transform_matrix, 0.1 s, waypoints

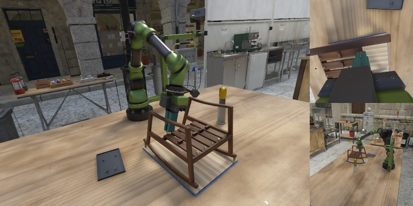R 441 -57 131, 3 -26 -97, -99 -12 0, 6. Camera 871 -317 416, -84 41 -35, 47 88 -9
matrix: 0.112 -0.993 0.034 0.441 -0.959 -0.117 -0.259 -0.057 0.262 -0.004 -0.965 0.131; gripper: 0.006

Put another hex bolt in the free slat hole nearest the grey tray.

matrix: 0.123 -0.992 0.030 0.441 -0.957 -0.127 -0.260 -0.058 0.262 0.003 -0.965 0.128; gripper: 0.000
